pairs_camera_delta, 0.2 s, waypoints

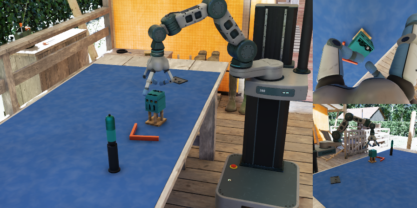R 11 -77 1793, 3 92 40, 87 18 -47, 11, tips 0 -16 126, 123 0 139, 0 14 126, -124 0 138. Base. Camera 823, -3 -92 -40

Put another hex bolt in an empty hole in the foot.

position x=+5 y=-32 z=+10 rotation rx=+0.4 ry=+11.5 rz=+5.0 grip=-11 thumb thumb_x=+0 thumb_y=+5 thumb_z=-4 index index_x=-7 index_y=+0 index_z=+6 middle middle_x=+0 middle_y=-8 middle_z=-7 ring ring_x=+7 ring_y=+0 ring_z=+6 | base forward=+0 left=+0 turn_left=+0.0
